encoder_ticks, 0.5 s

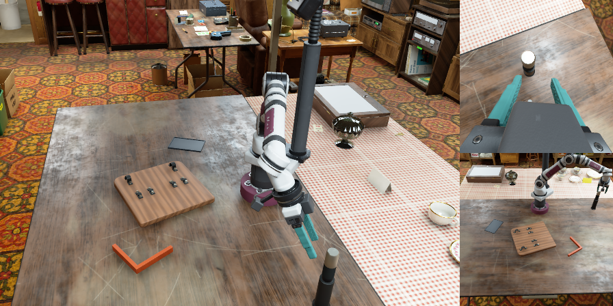R joints -26 37 73 -127 -80 110, 402 320 230, -12 46 -88, 96 29 2, 52. Camera 1142 506 932, -74 -42 -52, -51 86 3
1753,2471,2875,602,1140,3304,52

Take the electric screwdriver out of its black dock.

1685,2476,2879,618,1158,3319,52
